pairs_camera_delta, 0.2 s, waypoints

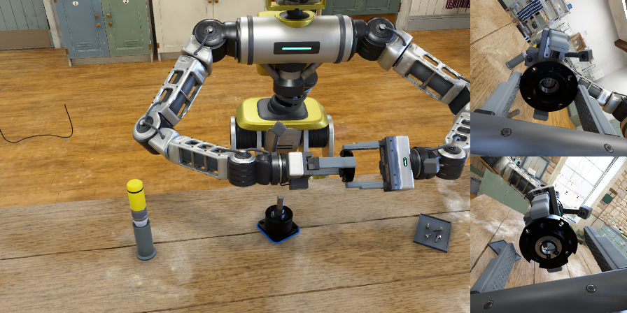R 224 20 899, 100 -3 3, 2 -18 -98, 87. L 241 20 900, -100 4 -3, -4 -98 18, 68. Base. Camera 1535, 0 -82 -57

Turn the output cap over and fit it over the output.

R: position x=-1 y=+0 z=+0 grip=-33 | L: position x=+0 y=+0 z=+0 rotation rx=+0.0 ry=+0.0 rz=+0.1 grip=-10
